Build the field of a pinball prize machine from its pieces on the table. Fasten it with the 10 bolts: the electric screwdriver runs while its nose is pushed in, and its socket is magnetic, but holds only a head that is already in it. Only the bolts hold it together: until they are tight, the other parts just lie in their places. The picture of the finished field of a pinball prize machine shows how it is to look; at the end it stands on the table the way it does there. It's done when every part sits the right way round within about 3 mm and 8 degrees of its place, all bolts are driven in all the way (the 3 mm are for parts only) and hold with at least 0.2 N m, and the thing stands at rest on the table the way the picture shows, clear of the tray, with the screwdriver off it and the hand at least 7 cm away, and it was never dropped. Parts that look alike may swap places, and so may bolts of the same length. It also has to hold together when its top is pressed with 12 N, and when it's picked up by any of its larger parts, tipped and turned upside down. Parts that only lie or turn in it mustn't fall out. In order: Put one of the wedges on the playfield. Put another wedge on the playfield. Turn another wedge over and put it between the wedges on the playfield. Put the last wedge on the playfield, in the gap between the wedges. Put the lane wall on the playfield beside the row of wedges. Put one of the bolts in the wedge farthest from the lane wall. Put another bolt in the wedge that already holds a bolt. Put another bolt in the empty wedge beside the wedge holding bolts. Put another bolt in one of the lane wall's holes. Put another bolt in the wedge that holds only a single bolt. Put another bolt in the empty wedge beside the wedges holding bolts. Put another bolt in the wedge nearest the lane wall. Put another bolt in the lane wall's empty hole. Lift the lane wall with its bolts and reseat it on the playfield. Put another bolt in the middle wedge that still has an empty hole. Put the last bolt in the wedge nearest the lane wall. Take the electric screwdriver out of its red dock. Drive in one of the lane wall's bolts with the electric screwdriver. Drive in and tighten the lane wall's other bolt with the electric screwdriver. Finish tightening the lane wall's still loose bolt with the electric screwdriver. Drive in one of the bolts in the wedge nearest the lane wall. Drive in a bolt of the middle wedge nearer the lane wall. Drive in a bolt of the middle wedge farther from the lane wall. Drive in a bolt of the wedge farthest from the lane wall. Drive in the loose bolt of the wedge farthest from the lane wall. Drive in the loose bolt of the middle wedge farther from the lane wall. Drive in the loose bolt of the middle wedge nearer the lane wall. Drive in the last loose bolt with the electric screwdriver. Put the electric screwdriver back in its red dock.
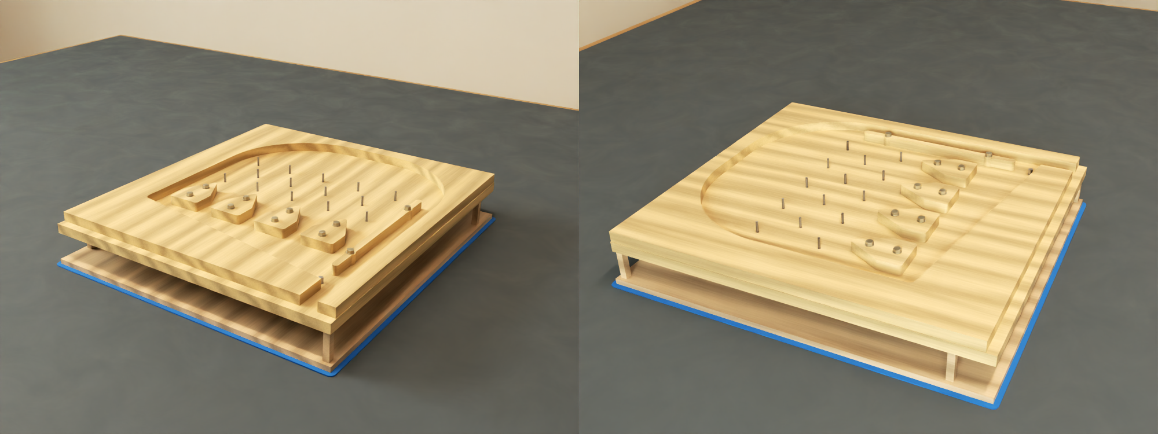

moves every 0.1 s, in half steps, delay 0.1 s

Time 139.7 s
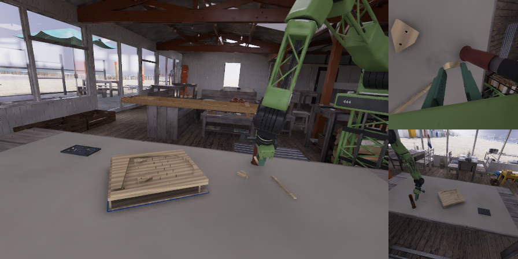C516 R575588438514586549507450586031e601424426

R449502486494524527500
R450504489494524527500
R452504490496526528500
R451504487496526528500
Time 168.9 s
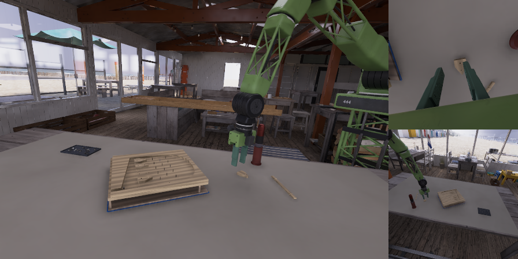C516 R550588426497600500578502562043e596419444

R509506501499502497500
R500500500
hold
hold
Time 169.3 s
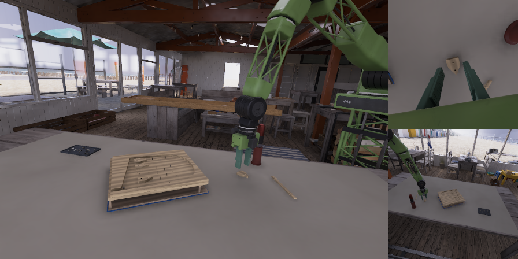C516 R554590426500600500581501559043e595419444

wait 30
R500502500
R500510500
R500518500
R502526501
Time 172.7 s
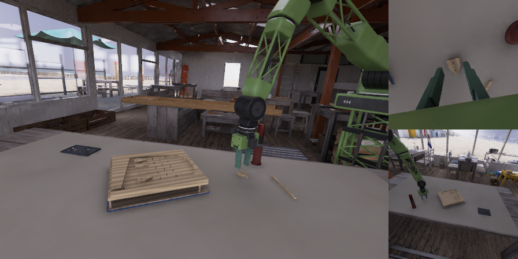C516 R554591426500600500580501559043e595420443

R502530501
R502528501
R500522500
R500516500
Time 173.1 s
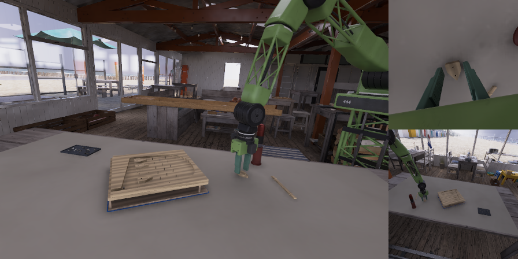C516 R554596426500600500580500559043e593425443

R500514500500500500460
R500508500500500500460
R500502500500500500460
hold
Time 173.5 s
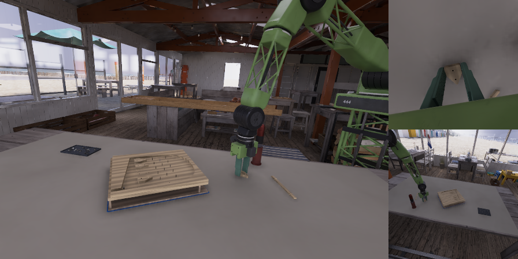C516 R554599427500600500580500559032e592427442

hold
hold
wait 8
R500496500
R500488500
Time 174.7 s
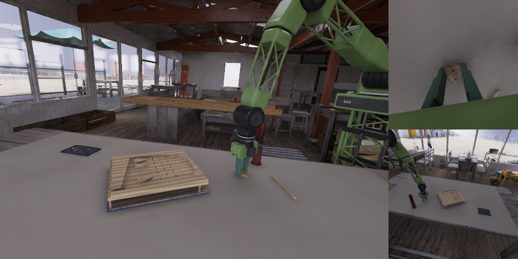C516 R554599426500600500580500559031e592427442

R500478500
R502470501
R502468501
R500468500
